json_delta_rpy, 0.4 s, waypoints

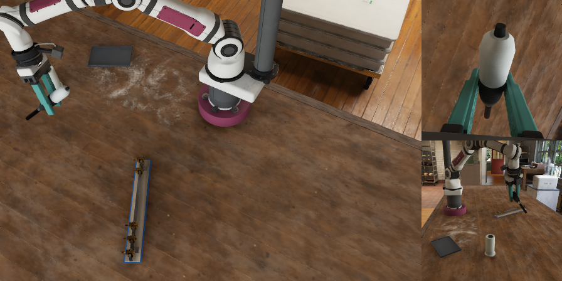R 360 -335 958, 18 30 -94, 91 32 27, 30. Camera 763 382 1848, -48 -27 -84, -49 87 -1

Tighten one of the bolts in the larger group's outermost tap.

{"arm": {"position": {"x": 21.3, "y": 33.6, "z": -0.5}, "rotation": {"roll": -4.5, "pitch": 3.8, "yaw": 18.8}, "grip": 0.00}}
